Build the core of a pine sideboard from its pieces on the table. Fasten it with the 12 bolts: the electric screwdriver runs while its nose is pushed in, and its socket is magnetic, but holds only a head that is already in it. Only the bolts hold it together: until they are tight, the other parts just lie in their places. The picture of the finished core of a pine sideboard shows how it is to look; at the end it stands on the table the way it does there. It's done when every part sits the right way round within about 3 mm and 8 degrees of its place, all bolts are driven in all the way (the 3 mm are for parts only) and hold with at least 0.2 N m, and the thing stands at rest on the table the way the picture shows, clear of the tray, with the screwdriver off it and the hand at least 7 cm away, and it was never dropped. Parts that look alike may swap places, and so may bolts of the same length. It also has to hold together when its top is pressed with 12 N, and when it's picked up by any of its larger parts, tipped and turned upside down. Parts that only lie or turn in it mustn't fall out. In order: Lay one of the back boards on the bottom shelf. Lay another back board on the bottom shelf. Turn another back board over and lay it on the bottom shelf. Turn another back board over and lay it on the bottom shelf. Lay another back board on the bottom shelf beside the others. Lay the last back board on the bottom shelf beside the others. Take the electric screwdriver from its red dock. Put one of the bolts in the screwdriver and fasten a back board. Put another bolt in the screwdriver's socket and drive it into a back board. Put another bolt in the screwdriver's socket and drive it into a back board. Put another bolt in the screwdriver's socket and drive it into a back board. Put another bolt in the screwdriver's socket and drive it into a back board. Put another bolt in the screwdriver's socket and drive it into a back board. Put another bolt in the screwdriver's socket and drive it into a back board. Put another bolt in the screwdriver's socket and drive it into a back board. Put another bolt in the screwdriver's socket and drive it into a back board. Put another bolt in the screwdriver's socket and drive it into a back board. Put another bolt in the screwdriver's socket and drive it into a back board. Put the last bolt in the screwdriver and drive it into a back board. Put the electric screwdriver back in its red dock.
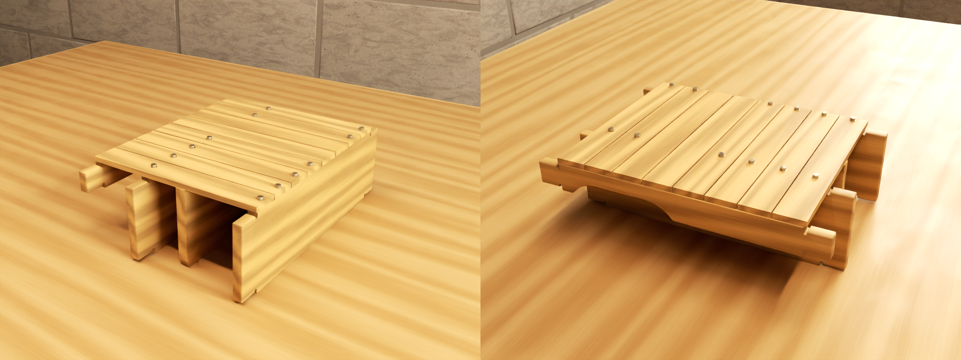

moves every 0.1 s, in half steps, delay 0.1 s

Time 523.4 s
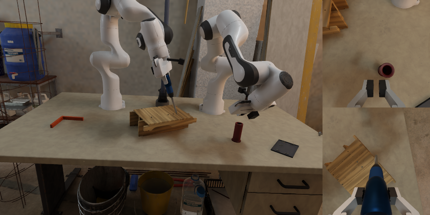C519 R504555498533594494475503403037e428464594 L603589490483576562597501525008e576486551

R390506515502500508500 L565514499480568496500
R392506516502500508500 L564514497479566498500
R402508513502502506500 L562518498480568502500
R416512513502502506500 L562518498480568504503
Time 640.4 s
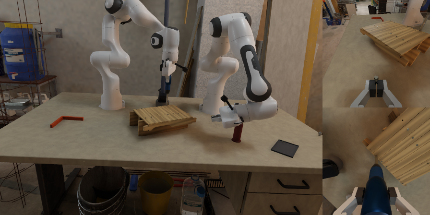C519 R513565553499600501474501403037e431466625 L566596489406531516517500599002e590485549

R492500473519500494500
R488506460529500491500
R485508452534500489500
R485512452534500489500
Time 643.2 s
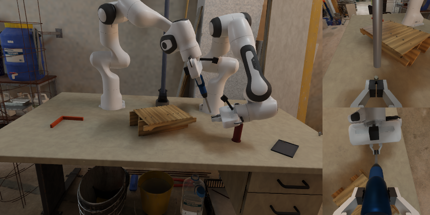C519 R548552493540591493475503403037e438475566 L566596489406531516517500599002e590485549

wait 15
R499504498
R499512498
R501520498
R504520499
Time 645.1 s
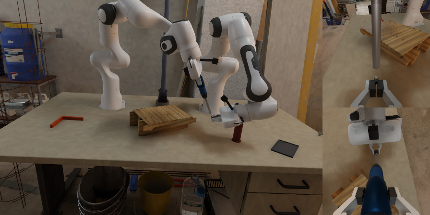C519 R548554493540591493475503403037e438476565 L566596489406531516517500599002e590485549

R504516501
R504510501
R504506499
R504502499 L500498500
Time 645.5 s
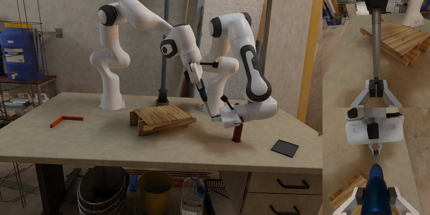C519 R549557492540591493475503403037e439477563 L566596489406531516517500599002e590485549

R504502499
R504502499
R504502499
R504502499
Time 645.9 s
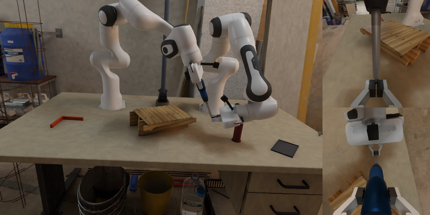C519 R550557492540591493475504403037e439477563 L566596489406531516517500599002e590485549

L498498501498500494500
R504504499 L498498501497500484500
R502506499 L500496500495502478500
R502506499 L502496499497502476500
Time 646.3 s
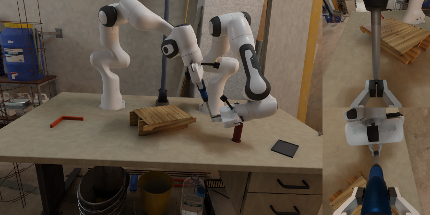C519 R550557492539592493475504403037e440478563 L566596489409538516517500599002e589482552

R502508499 L500496500495500478500
R504510501 L498496501497500484500
R504510501 L498496501497500490500
hold
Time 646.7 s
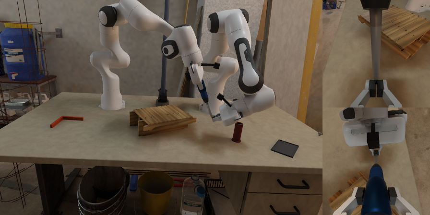C519 R551558492540592493475504403037e440478562 L567596489415551515517499599001e588479556

R502504499
R500498500
R498496501 L498494499
R498496501
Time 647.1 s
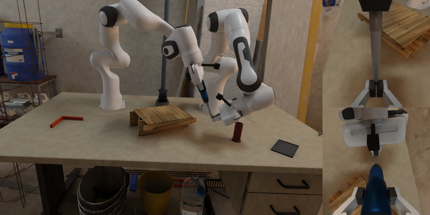C519 R551557492540591493475504403037e440478563 L567596489416552514517500599002e588478557

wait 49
R500500500
R500498500
L500500500500500500514
R500498500 L500500500500500500508
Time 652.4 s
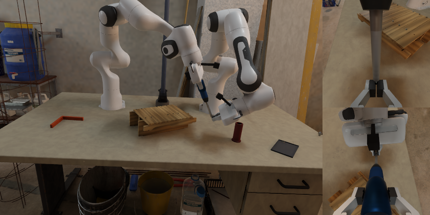C519 R550557492540591493475503403037e440477563 L567596489415551515517500599002e588478557

hold
hold
hold
hold
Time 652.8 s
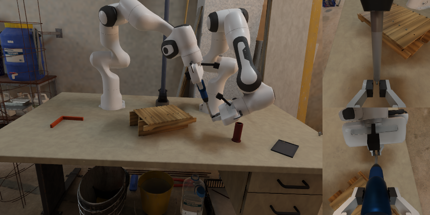C519 R550557492540591493475503403037e440477563 L567596489415551515517500599009e588478557

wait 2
L504498501
L512494498
R498494501 L526484496499506498500
R494488502 L538470495501516496500e504498501
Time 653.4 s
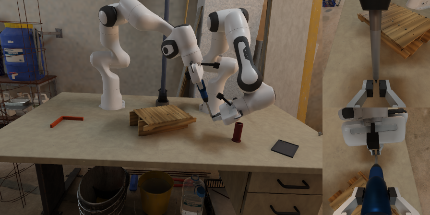C519 R550557492540591493475503403037e439477563 L568595489416552515518500598009e589478557

R486478509 L547464496498532492500
R475472520501500502500 L553468503496550487500
R464478540502500506500 L559478507493562485500
R454496562500500508500 L563488508491568486500
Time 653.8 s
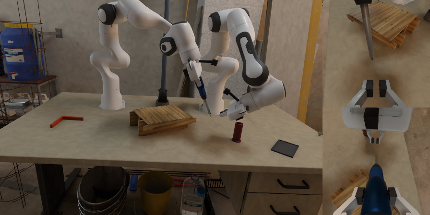C519 R546553495539592493475503403037e436473570 L579588489427558535544500590009e589479556

R450510576500500508500 L566496509490568486500
R450514582501500510500 L566500509488568487500
R450514582503500510500 L565504507486568488500
R447512581503500510500 L565508507486566490500
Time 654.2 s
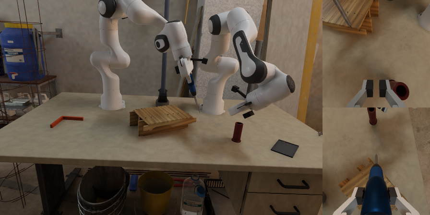C519 R536555512534594493475502403037e434466588 L593587491457568559582501558009e588482553

R450510576503500510500 L565510507484566490503
R457510565501500510500 L565512507483568493503e486490515
R467512548 L563512508482568495496
R481514527501500504500 L564514505482568497500
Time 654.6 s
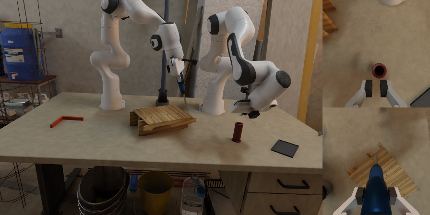C519 R526557526528596494474502403037e432464605 L607589493491577563599501512012e586480555

R491510511 L564514504481568500500
R497504503 L562516504482568501500
L564516504481566506500
L562518504481566508500
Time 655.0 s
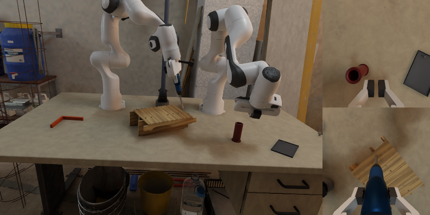C519 R524559529527596495474502403037e432464606 L621592493519585550593501464006e589475562

L560518505484566509500
R500500500 L557520503485566511500
L559520503485566513500
L557522503488566514500
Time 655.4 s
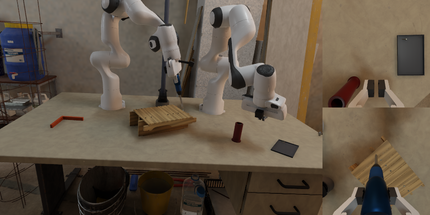C519 R524560529527596495474502403037e432464606 L634597494530591527565501424006e595471567

L556524504490566516500
R500498500501500502500 L556526504491566517500
L556528504493566519500
L554530506497566518500
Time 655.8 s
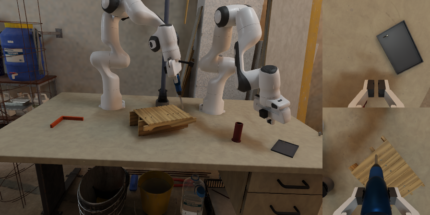C519 R524560529526596495474502403037e432464606 L646602495527596507521501402006e602472567

L552532507499566517500e555514487
L552534505501564518500e573516492
L549536504502564520500
R500498500 L543542504504564520500
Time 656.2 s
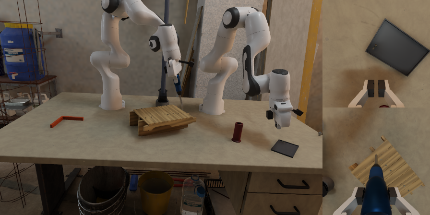C519 R524560529526596495474502403037e432464606 L657609496515599497472502404006e615475564

L537544503507562515500
L526544504508554512500
L516536504505542511500
L507526502504528507500
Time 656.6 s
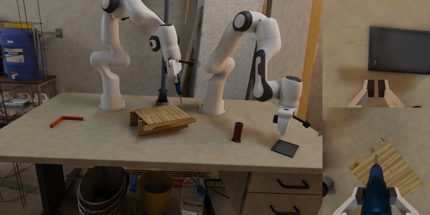C519 R524559529526596495474502403037e432464606 L664618496503600499433501426006e627481562

L502516499501514504500
L500506500501504502500
L502500499500500500500
hold
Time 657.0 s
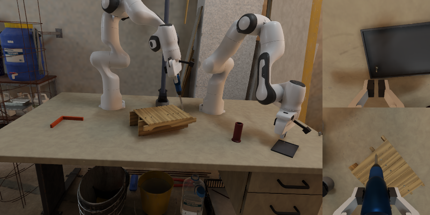C519 R524559529526596495474502403037e432464606 L665621497500600500426500433006e629482561

hold
hold
hold
hold
hold
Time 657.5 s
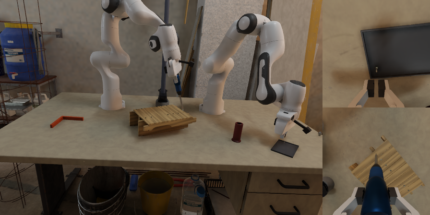C519 R524559529526596495474502403037e432464606 L665620496500600500426500433006e629482561

hold
hold
hold
hold
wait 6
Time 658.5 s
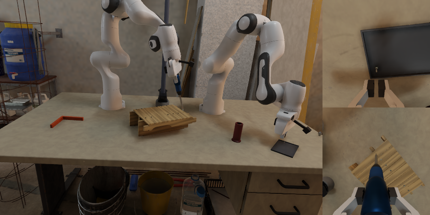C519 R524559529526596495474502403037e432464606 L665620496500600500426500433006e629482561

hold
hold
hold
hold
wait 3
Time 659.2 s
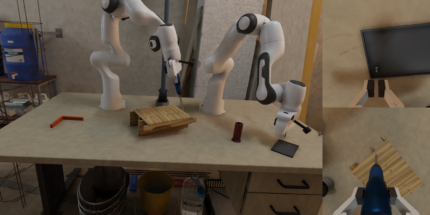C519 R524559529526596495474502403037e432464606 L665620496500600500426500433006e629482561

hold
hold
hold
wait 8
R502502499 L499502502504500501500
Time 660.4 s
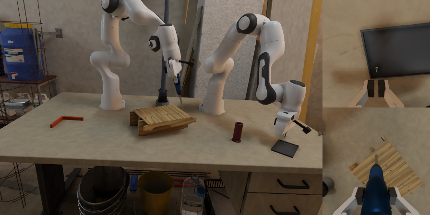C519 R524559529526596495474502403037e432464606 L665620496500600500426500433006e629482561

R502506501 L499506502511500501500
R502508501 L498510499517500501500
R502508499 L498510499523500501500
R500506500 L498510501523500499500
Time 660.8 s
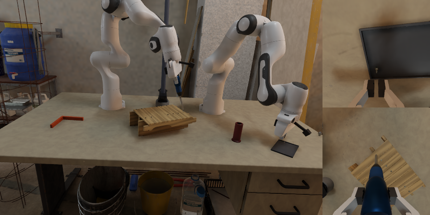C519 R525561529526596495474502403037e433464604 L665622497499599512426507433006e628484558

R498506501 L500508500519500500500
L501510502511500501500
R496502501 L500510500
R496500501 L498512501
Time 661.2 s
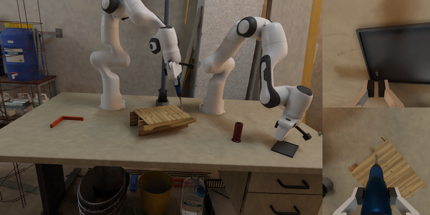C519 R524562529526596495474502403037e433464604 L665624497499598521426513434006e628487555

L499508498
R506498500502500506500 L500504500
R516496497502500514500 L500504500
R528496496504500520500
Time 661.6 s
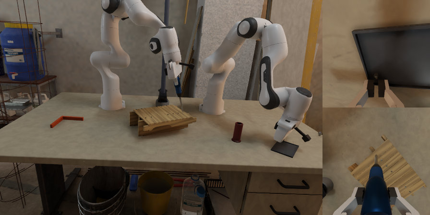C519 R526562529522597496474502403037e433464601 L664626497499598521426513434006e628487554

R536496493505498524500 L500502500
R538498493506498525500
R536498493505500524500 L500502500
R527500494505500515500
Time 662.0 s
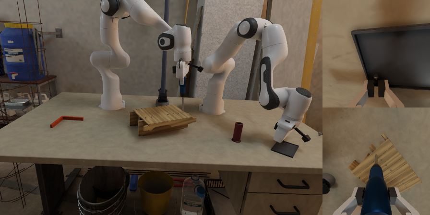C519 R533562528504600499474500403037e436467585 L664626497499598521426513434006e628488554

R517500495503500510500 L500500500502500499500
R510500497 L501500498
L500502494
L498502494
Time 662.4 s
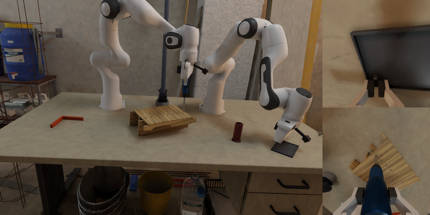C519 R536562527500600500474500403037e437469580 L665626496499598522426514434006e628488553

L494502495
hold
L498500501498500501500
L500502500487500500500
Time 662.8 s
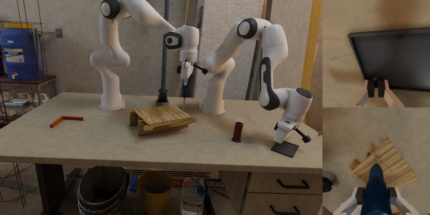C519 R536562527500600500474500403037e437469580 L664626496499598521426514434006e628488553

L500504500477500501500
L501504502473500500500
L501504502475500499500
L501502502483500499500
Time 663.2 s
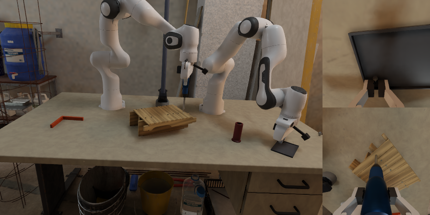C519 R536562527500600500474500403037e437469580 L664627496500600503426502433006e631486557

hold
hold
hold
L500500500
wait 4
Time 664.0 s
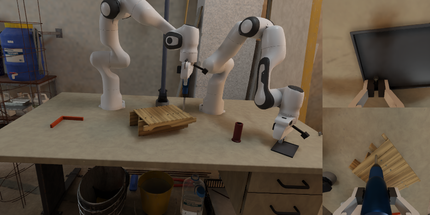C519 R536562527500600500474500403037e437469580 L664627496500600500426500433006e631486557

hold
L500500500500500500494
hold
hold
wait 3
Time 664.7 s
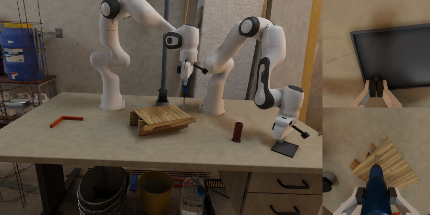C519 R536562527500600500474500403037e437469580 L664627496500600500426500433002e631486557

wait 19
R500500500 L500494500
R500504500 L500484500
R500506500 L499470498499492498500
R500508500 L495458497496476495500
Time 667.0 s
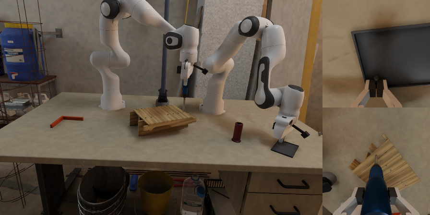C519 R536562527500600500474500403037e437469580 L664625496500600500427500432002e630484559

R500510500 L486450496491460490500
R500512500 L474450497489448485500
R500510500 L461452497490442482500
R500510500 L455458497492440481500
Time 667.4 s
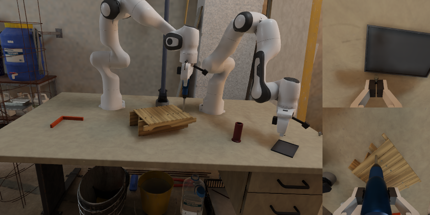C519 R536563527499600500474500403037e437469579 L660614495509599495453500412002e618477562

L455464495496442480500
L453470498498442480500
L451470498500442479500
L447472497502440479500
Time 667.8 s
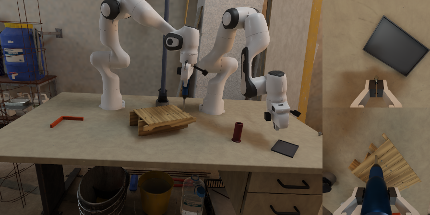C519 R536563527499600500474500403037e437469579 L650607495525597499496500400002e604473565

L444474496506438477500
L441476497508438479500
L439476498510438478500
R500508500 L437478498513438479500
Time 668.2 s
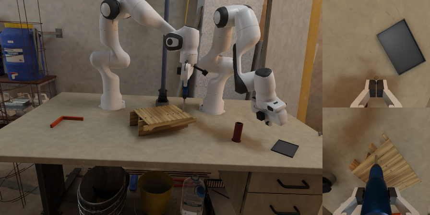C519 R536563527499600500474500403037e437469579 L638601495536592517542500409002e595472566

L437480498516436483500
L437480498516436485500
R498510501 L435482499519436486500
L433484500522436489500
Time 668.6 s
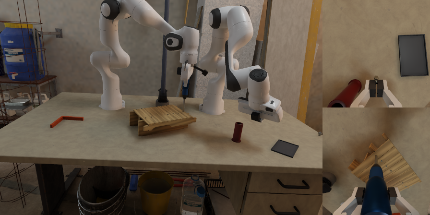C519 R536564527499600500474500403037e437469579 L625597494533584542580499439002e589476561

L430486498523436493500
L432486498524436495500
R500508500 L430488498524434497500
L430490498523434501500
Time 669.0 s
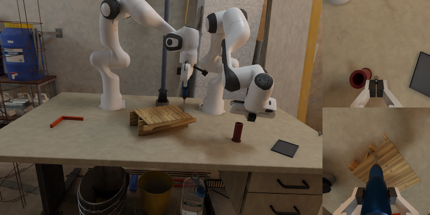C519 R536564527499600500474500403037e437469579 L611593494512574566599499483002e585482552

L430490496524434503500
L430490496523434508500e503528470
R500510500 L429492494522434510500
L431492492521434513500
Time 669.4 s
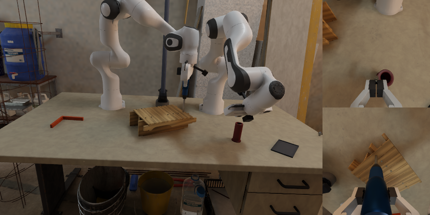C519 R536564527499600500474500403037e437469579 L595591494476563574595499531002e586487547

L431494492519434515500
L429496493517434516500
L429498493516434518500
L430504490512434519500
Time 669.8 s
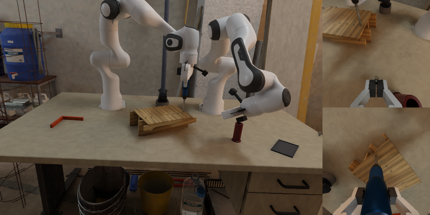C519 R536564527499600500474500403037e437469578 L580590492438549561570499572002e589486547

R500510500 L436512488510434520500
L449520490508438519500
L464528492505448517500
L482526495502462512500
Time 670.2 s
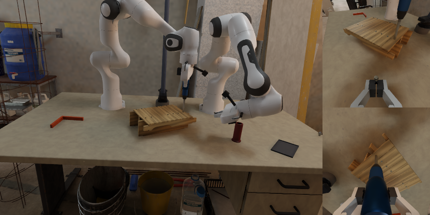C519 R536564527499600500474500403037e437469578 L567592490411535530532499595002e590484549

L493520496500476506500e497504497
L501510496499488502500
R498510501
hold
